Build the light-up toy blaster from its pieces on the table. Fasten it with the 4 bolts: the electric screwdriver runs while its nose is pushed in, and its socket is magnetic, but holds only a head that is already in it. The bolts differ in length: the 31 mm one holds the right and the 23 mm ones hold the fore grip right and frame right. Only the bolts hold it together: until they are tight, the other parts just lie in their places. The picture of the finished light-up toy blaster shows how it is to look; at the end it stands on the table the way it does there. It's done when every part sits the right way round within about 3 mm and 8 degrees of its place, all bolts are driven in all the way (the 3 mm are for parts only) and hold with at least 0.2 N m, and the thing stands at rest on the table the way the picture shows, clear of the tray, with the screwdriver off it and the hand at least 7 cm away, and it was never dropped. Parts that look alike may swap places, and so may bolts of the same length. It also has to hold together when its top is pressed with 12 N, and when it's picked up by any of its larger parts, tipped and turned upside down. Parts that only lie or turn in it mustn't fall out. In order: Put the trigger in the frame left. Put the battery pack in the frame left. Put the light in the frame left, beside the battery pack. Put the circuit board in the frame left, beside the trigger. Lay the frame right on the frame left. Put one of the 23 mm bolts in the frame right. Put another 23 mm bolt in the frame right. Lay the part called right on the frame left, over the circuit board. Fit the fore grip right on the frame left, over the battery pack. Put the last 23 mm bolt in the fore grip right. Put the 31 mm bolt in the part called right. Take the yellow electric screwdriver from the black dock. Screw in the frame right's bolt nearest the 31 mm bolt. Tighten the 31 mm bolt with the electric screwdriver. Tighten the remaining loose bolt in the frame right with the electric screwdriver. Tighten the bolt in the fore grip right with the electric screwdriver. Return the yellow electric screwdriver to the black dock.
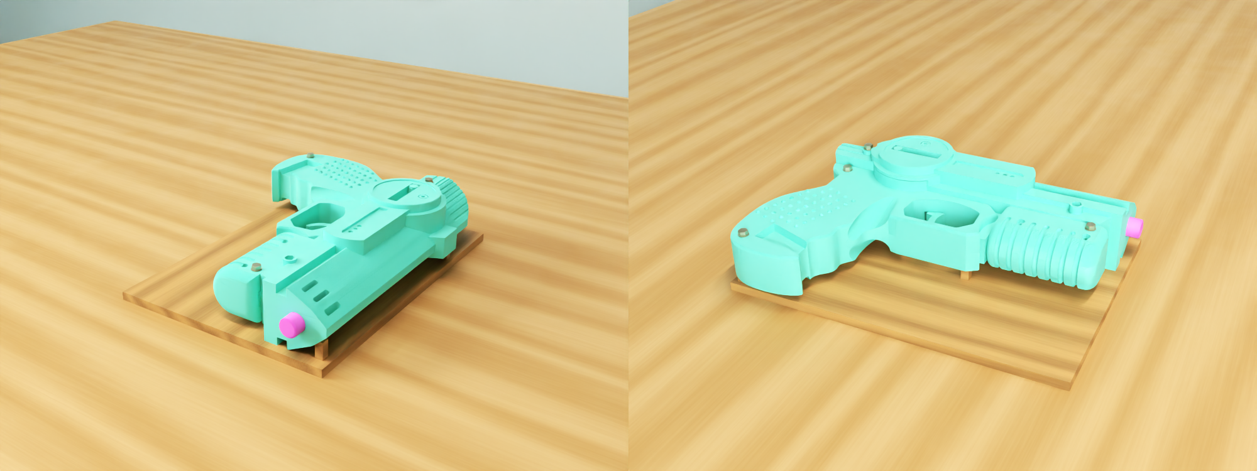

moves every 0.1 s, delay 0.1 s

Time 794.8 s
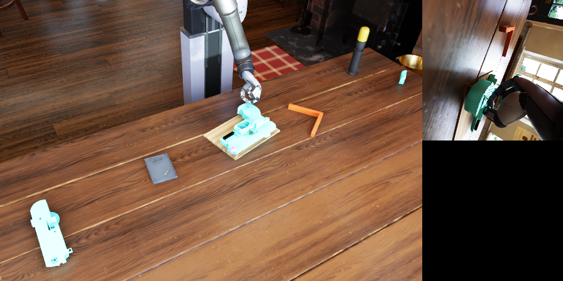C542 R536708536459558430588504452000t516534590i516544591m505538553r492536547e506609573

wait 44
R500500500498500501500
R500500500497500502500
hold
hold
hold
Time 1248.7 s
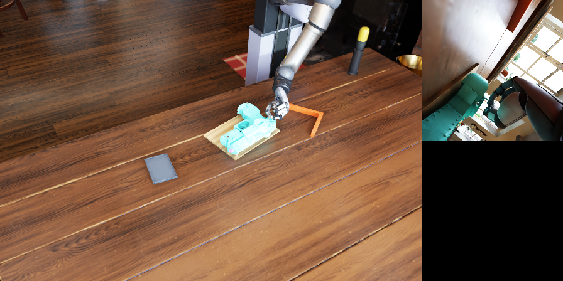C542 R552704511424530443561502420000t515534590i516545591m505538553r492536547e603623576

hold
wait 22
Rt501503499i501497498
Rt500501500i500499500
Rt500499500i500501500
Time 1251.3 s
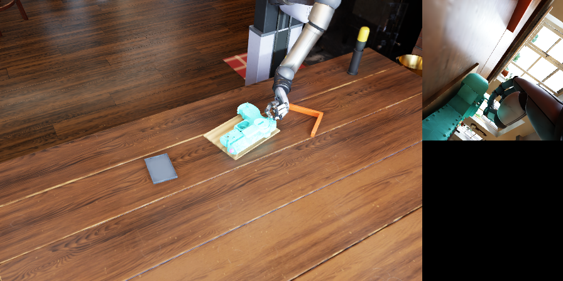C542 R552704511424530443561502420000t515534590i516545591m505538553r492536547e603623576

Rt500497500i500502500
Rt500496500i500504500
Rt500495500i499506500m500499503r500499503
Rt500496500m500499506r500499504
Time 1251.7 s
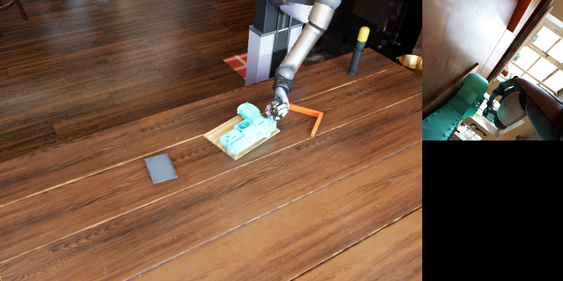C542 R552704511424530443561502420000t515532590i516547591m505538553r492536547e603623576

Rm500499506r500500505
Rm500500505r500499505
Rt500499501m500500504r500499504
Rt500499501m500500502
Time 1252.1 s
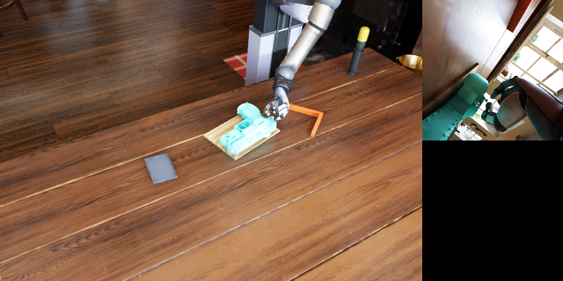C542 R552704511424530443561502420003t515528590i515552591m505536560r492535553e603623576

Rm500500501
Rm500500501r500500501
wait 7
R501497501
R501494501
R500491501501500499500
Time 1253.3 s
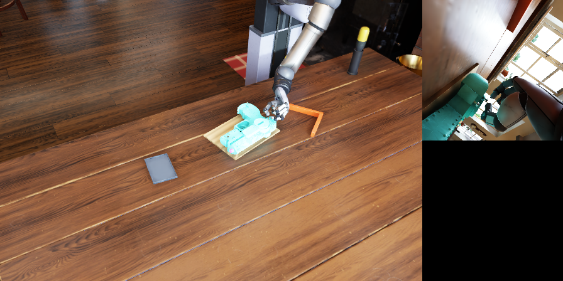C542 R552704511424530443561502420004t515527591i515552591m505536562r492534555e603623576

R500490501502500497500
R499490499503500495500
R498489498505501493500
R497488497507500490500
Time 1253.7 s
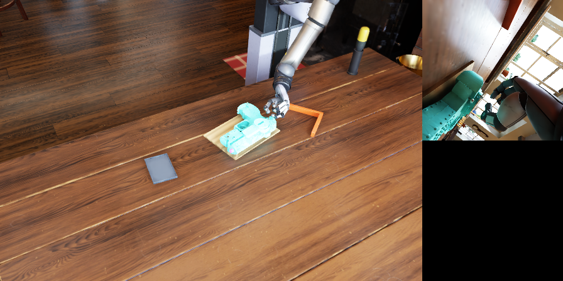C542 R553701511425534443561502421004t515527591i515552591m505536562r492534555e602619577

R496486496509500488500
R496485496510500486500
R496485496510500486500
R496487497509500487500
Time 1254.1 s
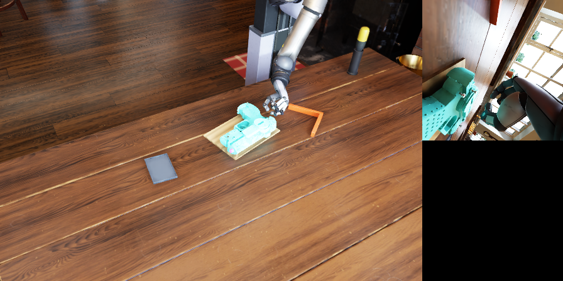C542 R551698509430549448561502420004t515527591i515552591m505536562r492534555e595609578

R497489497508500489500
R497492498506500491500
R498494498505500493500
R499496500
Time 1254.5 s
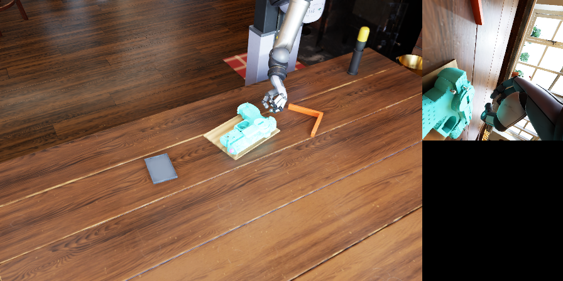C542 R550695508438564454561501421004t515527591i515552591m505536562r492534555e584600580

hold
R501498501
hold
hold
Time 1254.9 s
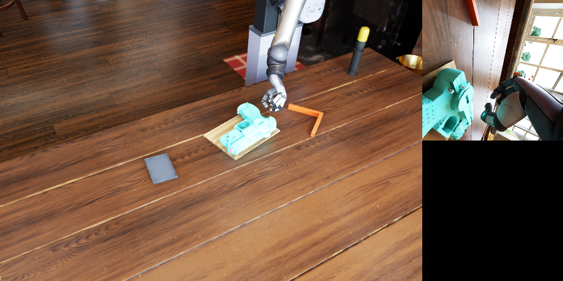C542 R550694508441567456561501421004t515527591i515552591m505536562r492534555e580599581

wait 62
Rt500498502i499502503m500500502
Rt500490509i498513511m499500512r500499508
Rt500476514i500526514m498515533r499506529
Rt500469510i501531508m498541539r498527544
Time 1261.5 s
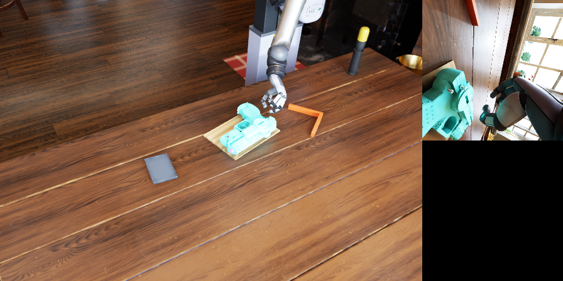C542 R550694508441567455561501421015t515521597i513561600m505535571r492533561e580599581

Rt499475503i501522501m499551527r498550536
Rt498486499i504510498r499546517
Rt498493499i503503499m500518500
Rm500506499r500513498
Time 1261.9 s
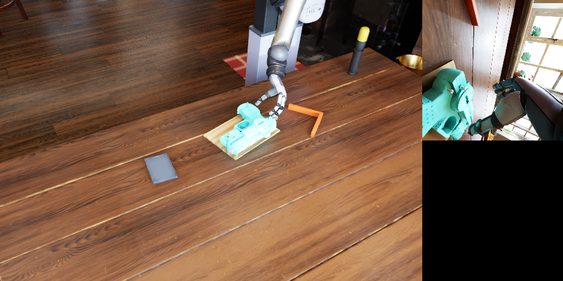C542 R550694508441567455561501421081t513492604i516587605m503586606r490581604e580599581

Rr500507498
hold
Rr500502500
hold
R503498501500498500500
R508493501499495500500
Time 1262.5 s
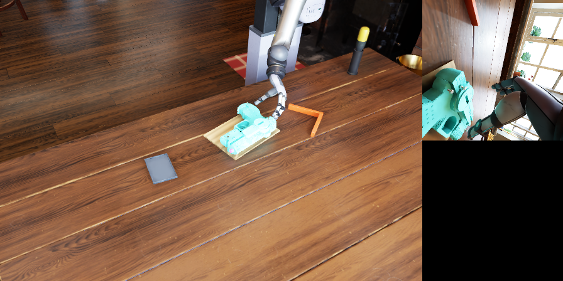C542 R550694508441567455561501421081t513490603i517585605m503589605r490590602e580599581

R515488501499491501500
R522483502498487502500
R528481502498483503500
R531479502497480503500
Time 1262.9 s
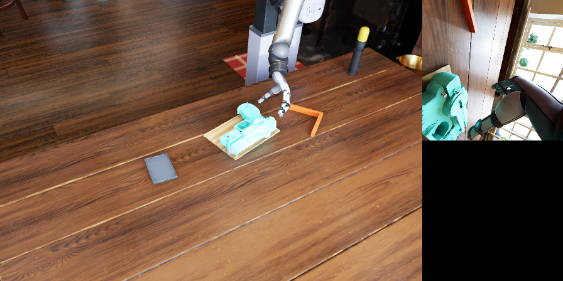C542 R555691508444566449568501427081t513490603i517585605m503589605r490590602e580596583

R533477502497479503500
R533477503496478503500
R533477504496478503500
R531478504496478503500e482488513
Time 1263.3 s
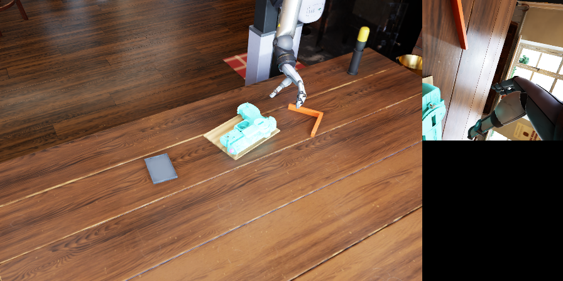C542 R567683508457562434584501446081t513490603i517585605m503589605r490590602e577590588

R530480505496478502500
R528481507496478502500
R528482509496478502500
R528483511496478501500
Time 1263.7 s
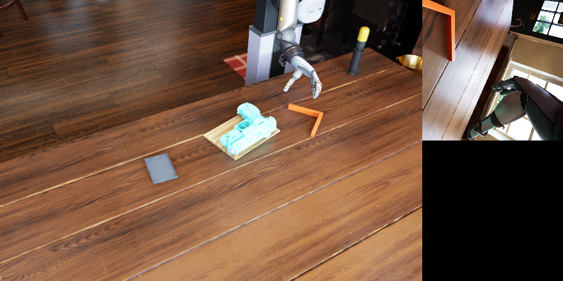C542 R578676509475557422596502470081t513490603i517585605m503589605r490590602e571586593

R529484512496478501500
R527485513495478501500
R526487514495478500500
R526489516496478500500
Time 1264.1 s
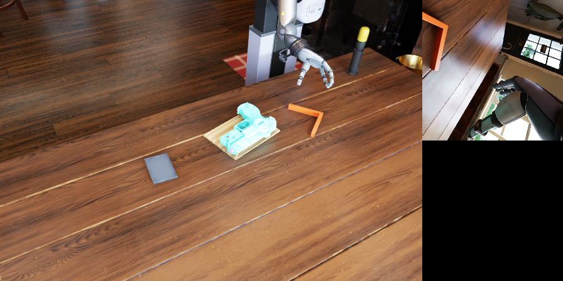C542 R589670513496552415600503497081t513490603i517585605m503589605r490590602e566584596

R526490517496478500500
R526491517496478500500
R526492518495478499500
R524494520495478499500
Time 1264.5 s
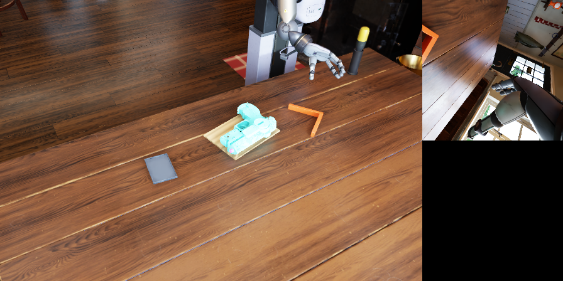C542 R599666519519547414597504524081t513490603i517585605m503589605r490590602e564584597

R523496521496478498500
R522497522496478498500
R521498523496478498500
R520498524496478498500
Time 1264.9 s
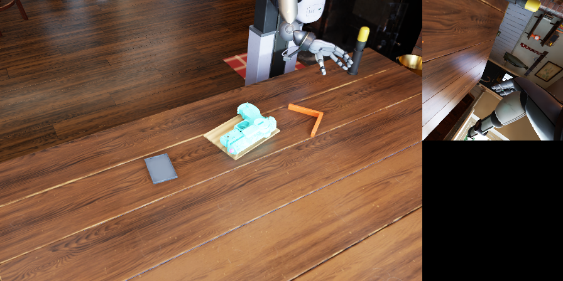C542 R608664526543542420587504549081t513490603i517585605m503589605r490590602e564584596

R520499526496478498500e498504494
R520500526496478497500
R520501527496478497500
R520502528497478497500
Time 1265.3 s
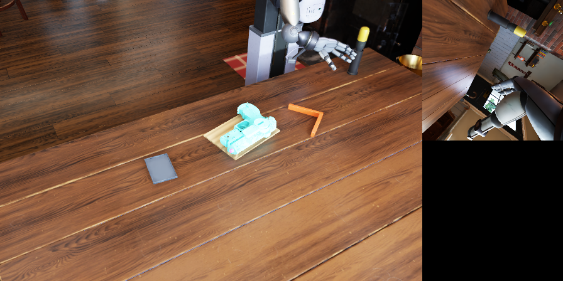C542 R616664536564537432571505570081t513490603i517585605m503589605r490590602e563585595

R519504530497478497500
R518505531497478497500
R517507532497478496500
R516507534498478496500
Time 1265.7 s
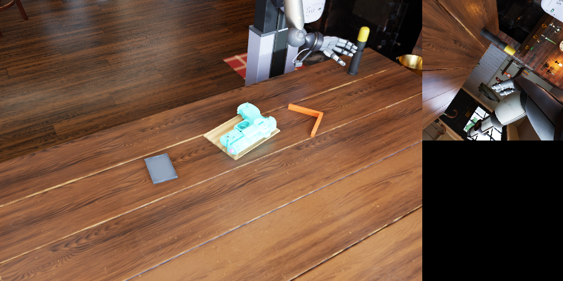C542 R623665547581532451550506586081t513490603i517585605m503589605r490590602e565588592

R516509536499478496500
R516509537499478496500
R516510538498478496500
R515511539499478496500
